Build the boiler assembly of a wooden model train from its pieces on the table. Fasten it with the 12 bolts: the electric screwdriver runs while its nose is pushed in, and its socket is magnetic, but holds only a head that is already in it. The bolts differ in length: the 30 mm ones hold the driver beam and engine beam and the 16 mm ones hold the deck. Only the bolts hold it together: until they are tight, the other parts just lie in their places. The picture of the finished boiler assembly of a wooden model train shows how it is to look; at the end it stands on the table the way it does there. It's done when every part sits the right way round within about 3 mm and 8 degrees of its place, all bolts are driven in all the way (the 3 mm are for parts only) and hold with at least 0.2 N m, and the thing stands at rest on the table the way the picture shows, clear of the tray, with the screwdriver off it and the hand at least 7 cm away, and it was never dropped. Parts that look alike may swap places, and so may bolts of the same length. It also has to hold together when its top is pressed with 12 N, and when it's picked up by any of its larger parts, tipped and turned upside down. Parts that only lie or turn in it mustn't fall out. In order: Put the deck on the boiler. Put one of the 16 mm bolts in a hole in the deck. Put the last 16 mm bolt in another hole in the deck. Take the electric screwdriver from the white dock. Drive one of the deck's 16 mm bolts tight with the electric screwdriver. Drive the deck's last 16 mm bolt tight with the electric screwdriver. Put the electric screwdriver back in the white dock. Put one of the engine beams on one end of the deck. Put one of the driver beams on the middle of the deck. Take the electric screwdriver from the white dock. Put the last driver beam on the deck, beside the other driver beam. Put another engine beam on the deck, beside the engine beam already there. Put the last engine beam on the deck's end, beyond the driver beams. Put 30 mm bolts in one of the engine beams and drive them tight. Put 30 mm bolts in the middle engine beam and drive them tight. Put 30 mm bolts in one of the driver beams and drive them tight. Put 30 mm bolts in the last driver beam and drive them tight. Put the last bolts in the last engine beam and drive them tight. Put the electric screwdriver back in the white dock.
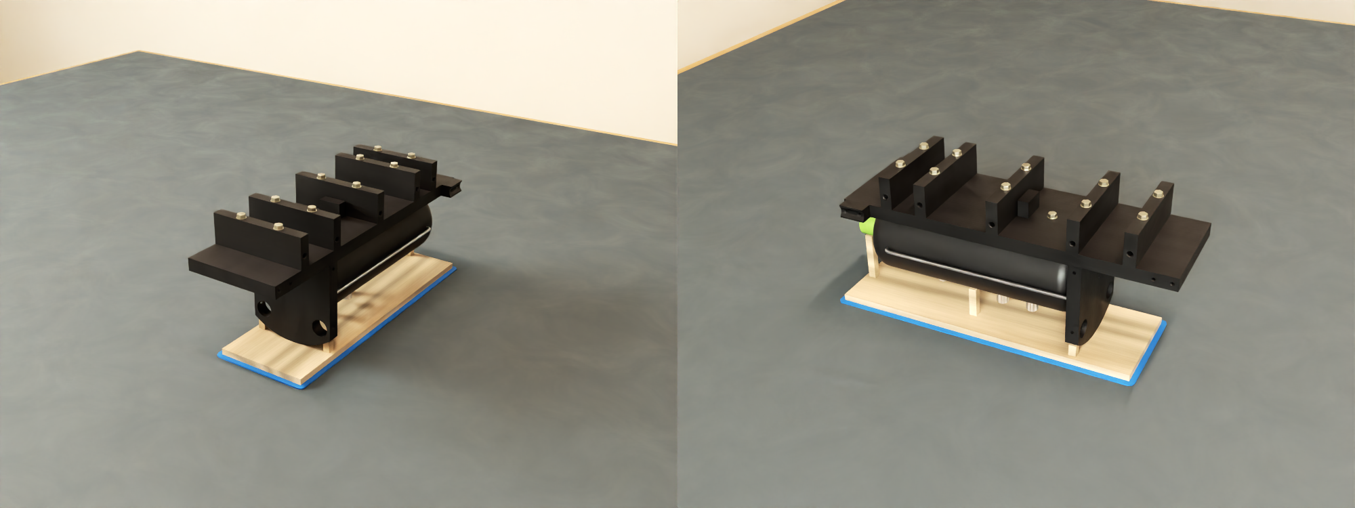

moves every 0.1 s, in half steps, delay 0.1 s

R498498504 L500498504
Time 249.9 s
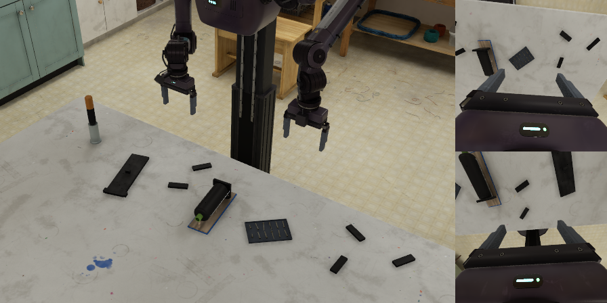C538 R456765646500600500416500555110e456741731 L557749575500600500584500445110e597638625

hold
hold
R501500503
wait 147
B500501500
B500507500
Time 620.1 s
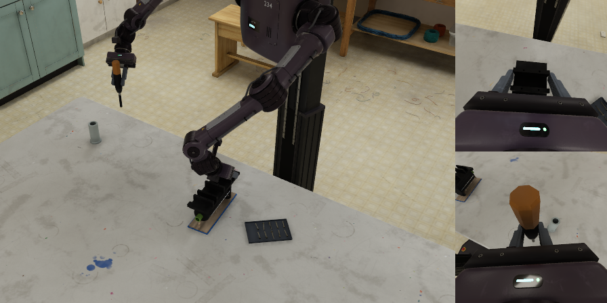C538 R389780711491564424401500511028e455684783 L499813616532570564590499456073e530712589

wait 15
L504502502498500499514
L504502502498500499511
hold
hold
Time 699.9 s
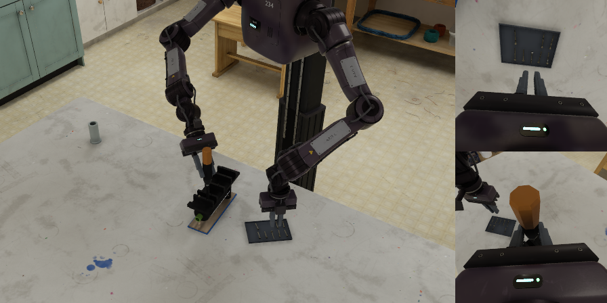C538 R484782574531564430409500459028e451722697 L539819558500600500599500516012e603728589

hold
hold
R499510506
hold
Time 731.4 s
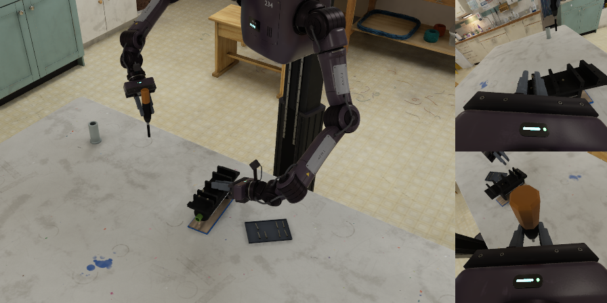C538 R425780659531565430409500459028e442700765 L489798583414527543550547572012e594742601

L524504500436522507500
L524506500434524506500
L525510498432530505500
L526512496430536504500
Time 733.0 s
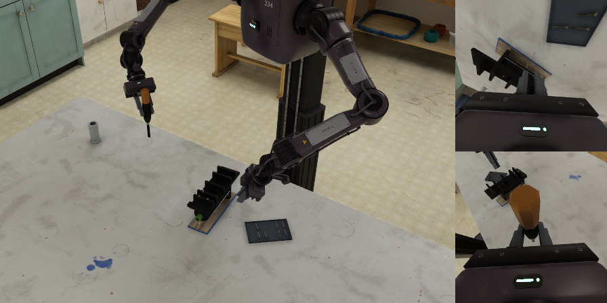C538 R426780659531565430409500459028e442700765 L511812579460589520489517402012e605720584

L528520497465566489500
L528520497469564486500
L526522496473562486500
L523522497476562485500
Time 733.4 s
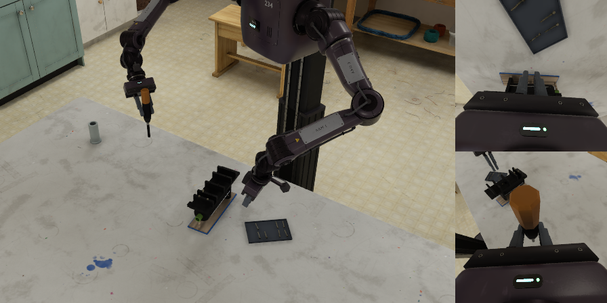C538 R426780659531565430409500459028e442700765 L517817578476596512443496418012e601720581

L525522498479562484500
L526522496481560483500
L524528495485558485500
L521534496488554484500
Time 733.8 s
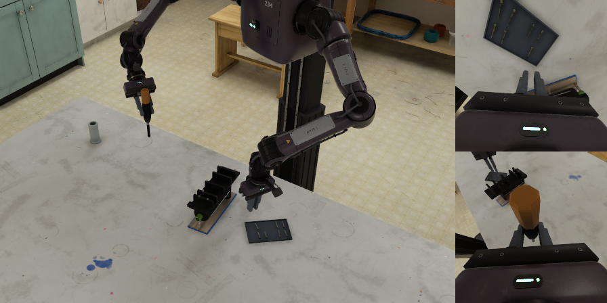C538 R426780659531565430409500459028e442700765 L522822577492600504411495454012e595722580

L518536499490538487500
L508534501496518494500
L504524502
hold
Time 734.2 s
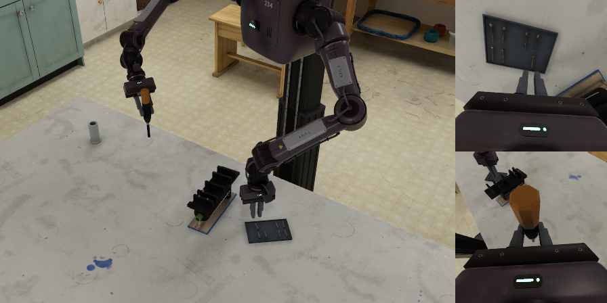C538 R426780659531565430409500459028e442700765 L525830577501600500403501476012e591725581

L502500501
hold
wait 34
L503500499
L505504489
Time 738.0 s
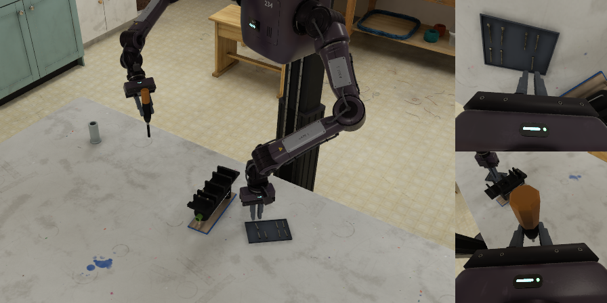C538 R426780659531565430409500459028e442700765 L525831577500600500403500476012e591725581

L506510476
L509514469
L508514471
L506512481499498502500
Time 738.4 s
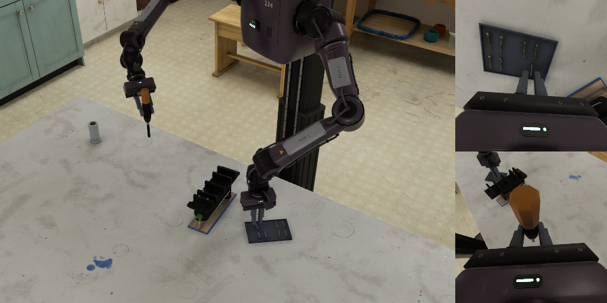C538 R426780659531565430409500459028e442700765 L526833571501600500403501476012e589725581

L505512493
L504512500
L502512501
hold
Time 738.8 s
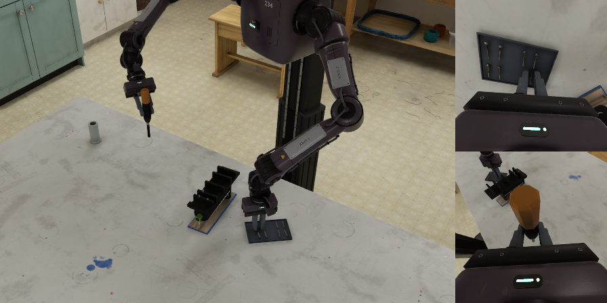C538 R426780659531565430409500459028e442700765 L526836569500600500403500475012e589726582

hold
L502498501500500500495
hold
hold
hold
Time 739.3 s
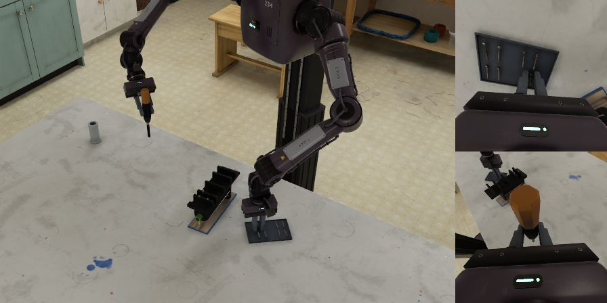C538 R426780659531565430409500459028e442700765 L526837569500600500403500475012e589726582

hold
L502500501500500500497
hold
hold
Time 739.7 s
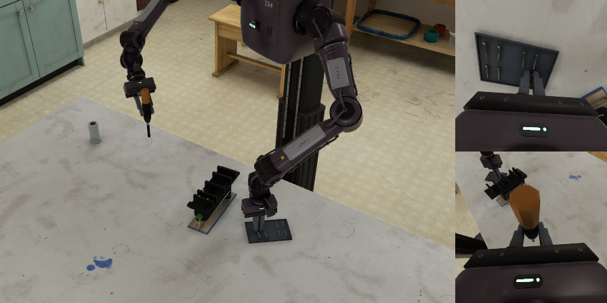C538 R426780659531565430409500459028e442700765 L526837569500600500403500475006e589726582

hold
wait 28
L502490501
L502472501499502502500
L495460502503512508500
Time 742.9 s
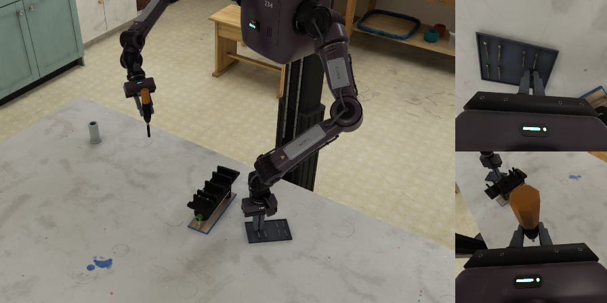C538 R426780659531565430409500459028e442700765 L526834569500600500403499476006e590725581

L482460507507532518500
L469464510509546530500
L466468513508552536500
L466470513506554540500
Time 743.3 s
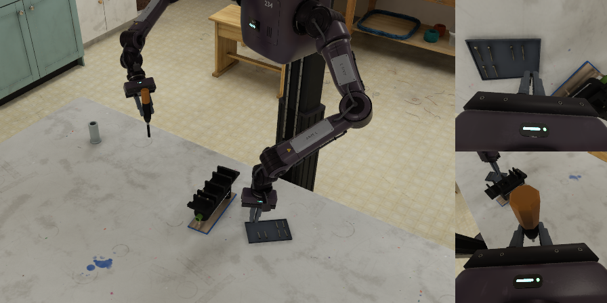C538 R426780659531565430409500459028e442700765 L520826572481598509402481506006e596719579

L464470512502556540500
L461470514498556545500
L461468514495556550500
L461466514490556552500
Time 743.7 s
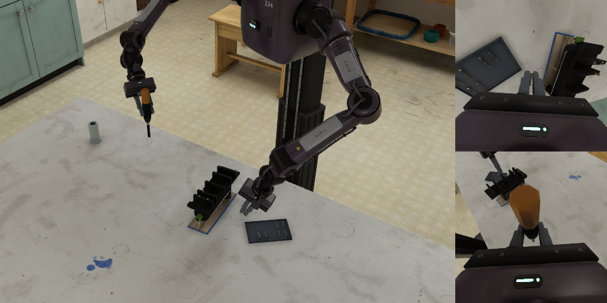C538 R426780659531565430409500459028e442700765 L511819574456587522425451545006e601715578

L460462515484554556500
L458460516480552559500
L459460515477548562500
L460462515474544563500
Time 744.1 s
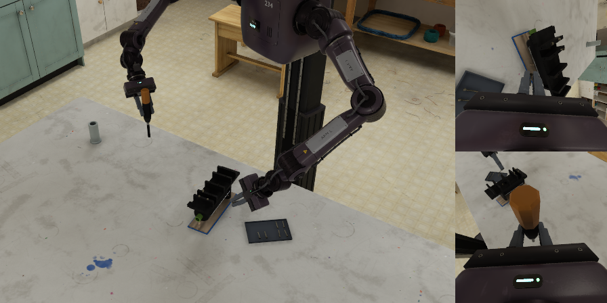C538 R426780659531565430409500459028e442700765 L502811578432566533475437574006e602715579

L463462514471538561500
L464460512469532561500
L466462513469528561500
L468464512470522559500
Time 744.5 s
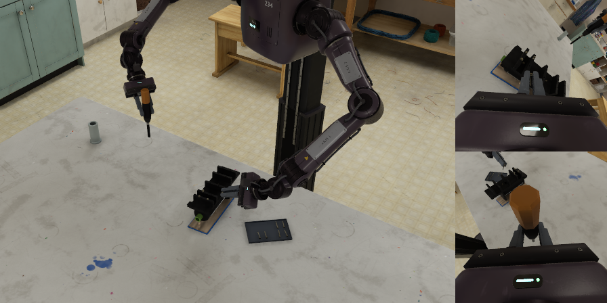C538 R426780659531565430409500459028e442700765 L494803580417539541522456587006e600718580

L469464510468518558500
L474472510469514556500
L476486509471508551500
L482502507479504539500
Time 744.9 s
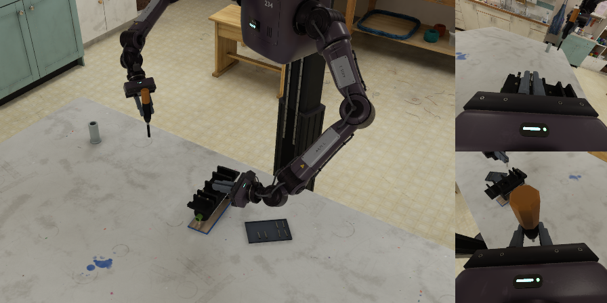C538 R426780659531565430409500459028e442700765 L487797582411513544543492590006e595726583

L491520505489502519500
L499524502
L502512501
hold
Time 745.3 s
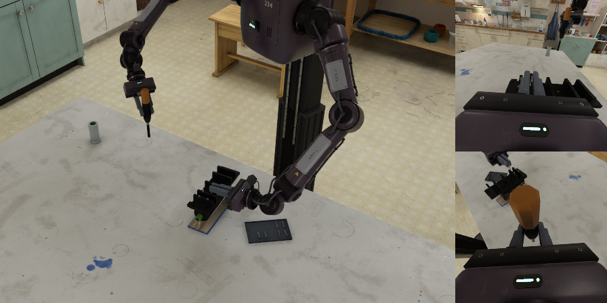C538 R426780659531565430409500459028e442700765 L486801583411507545545500589006e590731586

hold
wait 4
L502498501499500502500
hold
hold
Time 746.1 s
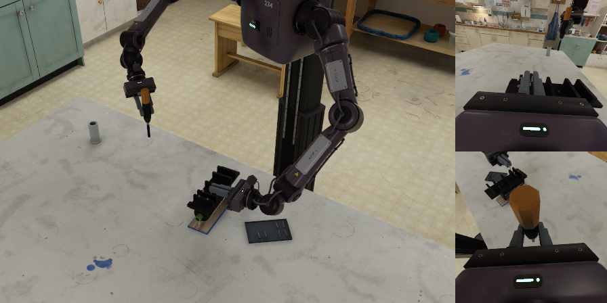C538 R426780659531565430409500459028e442700765 L486801583411507544545500590006e590731586

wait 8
L504500502
L504502502498500499500
L502502501
L502502501
hold
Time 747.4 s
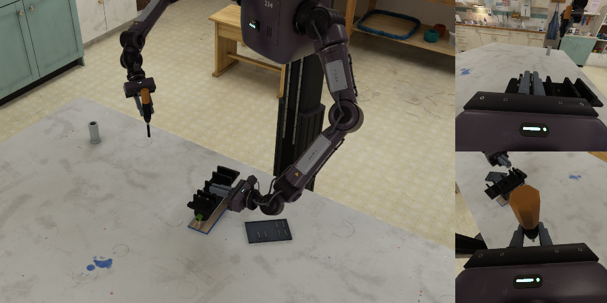C538 R426780659531565430409500459028e442700765 L486802583411507544545501590006e590731586

L502502501
L502502501
L502502501
L504502502
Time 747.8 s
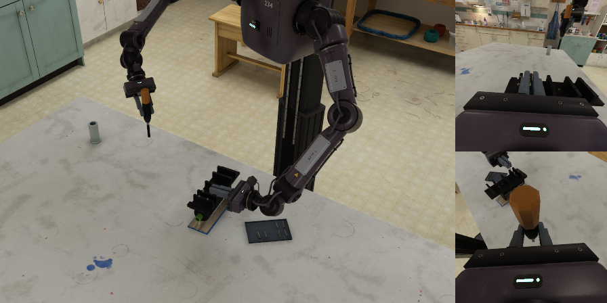C538 R426780659531565430409500459028e442700765 L486803583411507544545501590006e589731586

L504502502
hold
hold
hold
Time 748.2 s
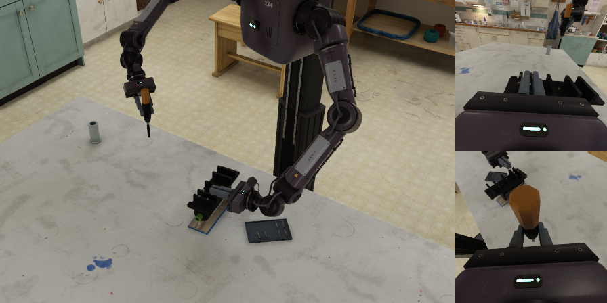C538 R426780659531565430409500459028e442700765 L486803583411507544545501590006e589732587

hold
hold
hold
hold
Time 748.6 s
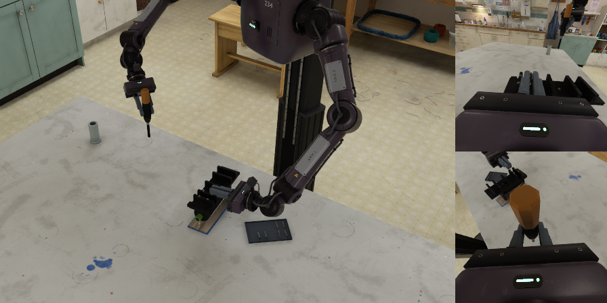C538 R426780659531565430409500459028e442700765 L486803583411507544545501590006e589732587

L502504501
L501510503
L501512503
L502512501499500502506
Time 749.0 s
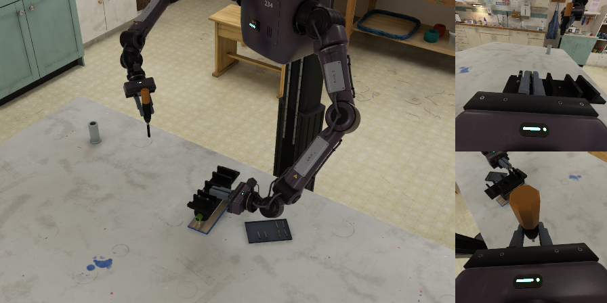C538 R426780659531565430409500459028e442700765 L486805583411507544545501590006e587733587

L502508501
hold
hold
hold
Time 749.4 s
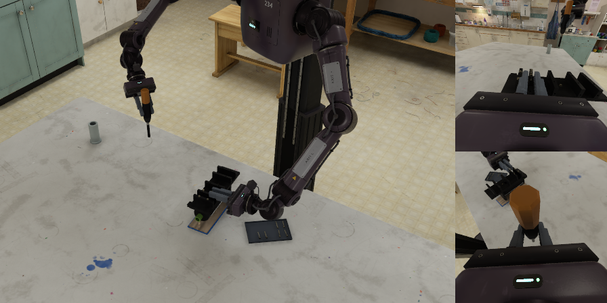C538 R426780659531565430409500459028e442700765 L486807583411507544545501589012e586734588

hold
hold
hold
hold
